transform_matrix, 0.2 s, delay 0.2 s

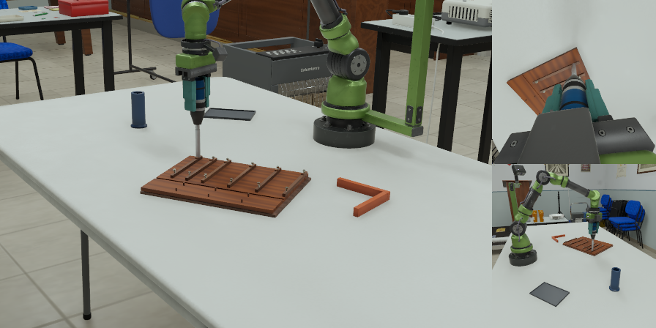R 457 -31 158, -1 1 -100, -95 -30 0, 38. Camera 1341 1396 598, -55 -76 -33, -81 58 2
matrix: 0.304 -0.953 -0.006 0.457 -0.953 -0.304 0.013 -0.031 -0.014 0.002 -1.000 0.158; gripper: 0.038

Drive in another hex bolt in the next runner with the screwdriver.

matrix: 0.304 -0.953 -0.004 0.457 -0.953 -0.304 0.008 -0.032 -0.009 0.001 -1.000 0.162; gripper: 0.000
